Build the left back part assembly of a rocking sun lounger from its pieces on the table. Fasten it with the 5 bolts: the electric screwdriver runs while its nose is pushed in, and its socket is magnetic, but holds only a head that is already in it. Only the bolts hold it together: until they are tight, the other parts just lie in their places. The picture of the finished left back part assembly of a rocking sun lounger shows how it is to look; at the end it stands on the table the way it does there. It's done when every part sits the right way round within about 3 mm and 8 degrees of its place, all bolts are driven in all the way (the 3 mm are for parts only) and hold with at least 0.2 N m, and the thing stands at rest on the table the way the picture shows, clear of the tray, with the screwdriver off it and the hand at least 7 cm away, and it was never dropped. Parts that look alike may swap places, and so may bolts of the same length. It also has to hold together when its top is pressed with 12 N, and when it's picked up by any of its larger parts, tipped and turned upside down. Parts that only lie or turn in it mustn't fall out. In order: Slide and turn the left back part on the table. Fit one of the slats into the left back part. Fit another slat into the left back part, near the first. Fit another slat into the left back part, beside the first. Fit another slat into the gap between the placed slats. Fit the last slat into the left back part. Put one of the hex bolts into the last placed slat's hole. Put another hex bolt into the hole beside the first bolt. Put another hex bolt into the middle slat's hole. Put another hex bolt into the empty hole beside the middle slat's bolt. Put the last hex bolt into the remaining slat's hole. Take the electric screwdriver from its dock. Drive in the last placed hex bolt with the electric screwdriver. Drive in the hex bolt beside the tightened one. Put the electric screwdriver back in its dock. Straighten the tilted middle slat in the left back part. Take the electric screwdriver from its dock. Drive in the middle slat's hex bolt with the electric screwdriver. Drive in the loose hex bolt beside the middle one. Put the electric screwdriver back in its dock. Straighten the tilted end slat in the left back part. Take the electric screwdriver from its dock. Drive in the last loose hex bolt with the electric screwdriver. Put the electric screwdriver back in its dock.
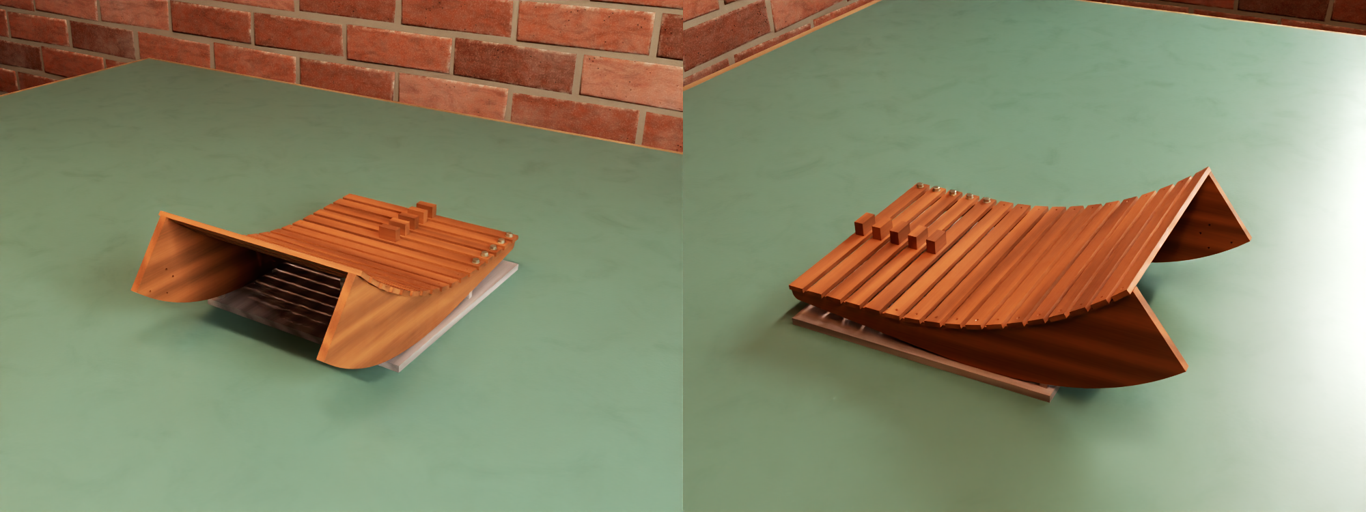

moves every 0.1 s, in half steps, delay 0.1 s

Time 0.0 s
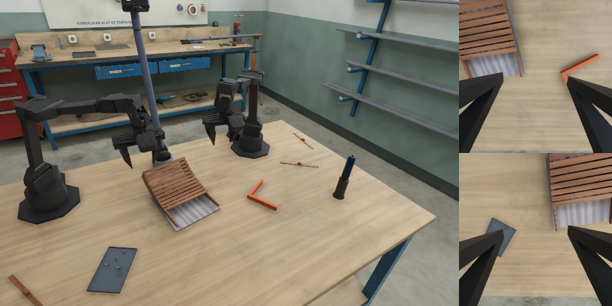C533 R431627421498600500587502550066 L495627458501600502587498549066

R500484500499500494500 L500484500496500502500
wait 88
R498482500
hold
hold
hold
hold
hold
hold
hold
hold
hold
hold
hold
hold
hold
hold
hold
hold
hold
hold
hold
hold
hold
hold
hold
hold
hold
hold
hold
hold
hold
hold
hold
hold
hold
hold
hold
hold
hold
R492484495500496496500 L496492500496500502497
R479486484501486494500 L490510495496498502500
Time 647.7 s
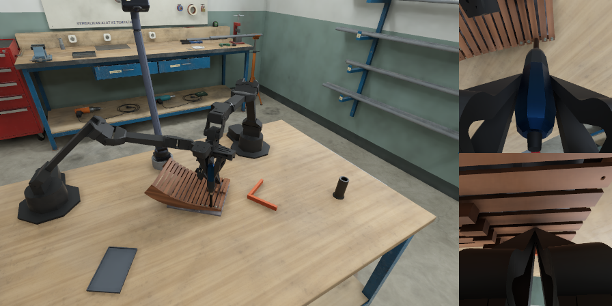C533 R493679463556582491522496597000 L486644429496598481594497466028

R481540492 L503452490494498503500
L505456490
R484526495499504510500 L511456491494500501500
R494492496502502502500 L523446494492502503500
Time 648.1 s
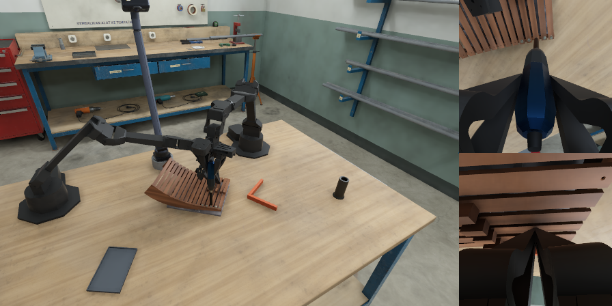C533 R493679463556582491522496597000 L486641429496598481594497466028

R504462498502502496500 L527444494490502503500
R510446501503502490500 L524448496
R514434501503500488500
R516426501
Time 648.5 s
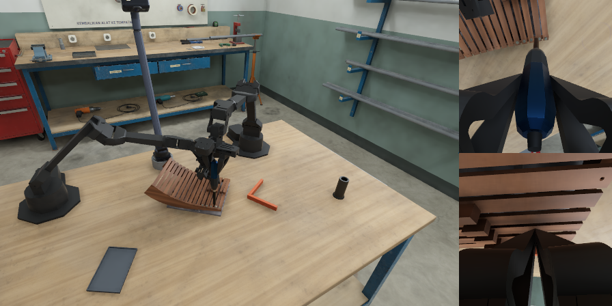C533 R493679463555583491523496597000 L490640428496598482594497465028

R516424499501498488500
R516432495501500492500
R521442490501500492500
R529448490
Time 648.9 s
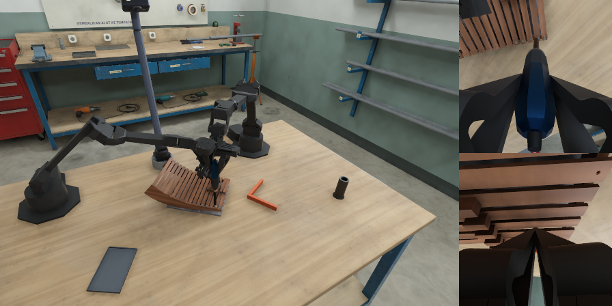C533 R493676463555583491522496597000 L490640428496598482594497465028

R533462489
R535472487501500494500
R531472489
R525470492
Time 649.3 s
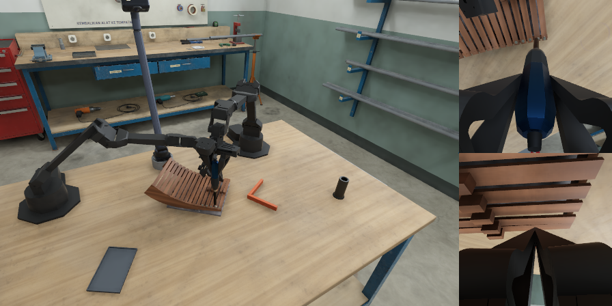C533 R497675462555583491522496598000 L490640428496598482594497465028

hold
R514468495
R512468495
hold
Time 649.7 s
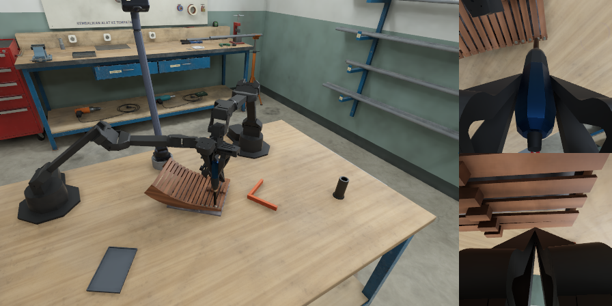C533 R498675462555583491522496598000 L490640428496598482594497465028

hold
hold
hold
hold
hold
hold
hold
hold
hold
L502450500
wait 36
R510472497
R512480499
R514490501
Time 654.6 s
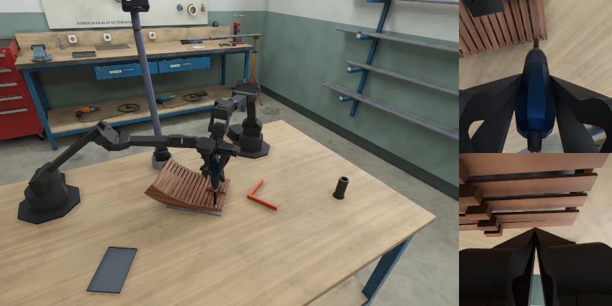C533 R498675462555583491522496598000 L490640429496598482594497465028

R512496501
R510496501502500494500
R506492501
R502496498500502498500
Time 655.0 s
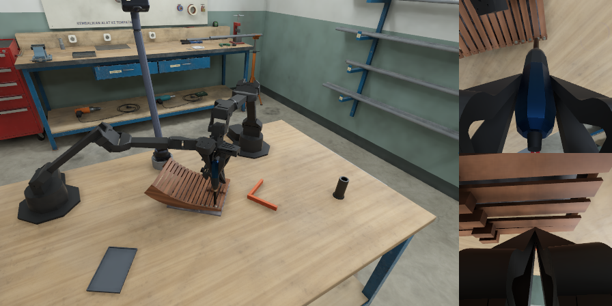C533 R499678462556583491521496598000 L490639429496598482594497465028

R500498498500502500500
R500494498
R500494498
hold
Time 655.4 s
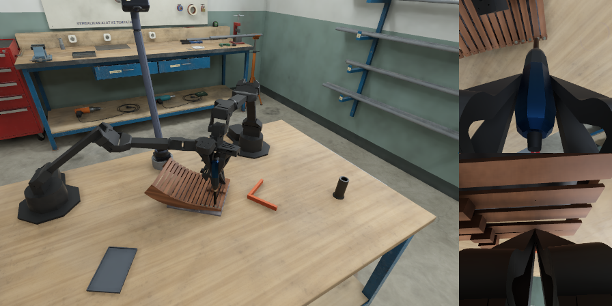C533 R499679462555583491522496598000 L490639429496598482594497465028

hold
hold
hold
hold
